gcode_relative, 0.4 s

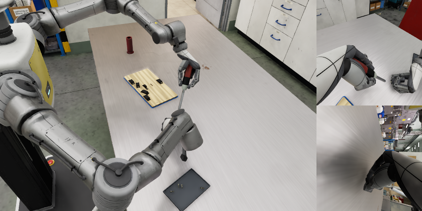R 616 -204 13, 53 52 -67, -70 71 0, 0, tips 19 45 122, 20 56 123, 7 48 70, -11 46 62. L 688 -105 174, -41 -41 -81, -89 36 27, 19, tips 15 -30 134, 26 -66 135, 7 -66 135, -11 -47 60. Base. Camera 327 -848 794, 22 70 -67, 95 -30 0

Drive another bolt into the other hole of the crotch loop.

T1 G91 G1 X-0.4 Y1.0 Z-1.5 A0.5 B0.1 C0.0 S0.2
T2 G91 G1 X-11.1 Y-21.5 Z-29.8 A-0.7 B0.6 C0.2 S4.2
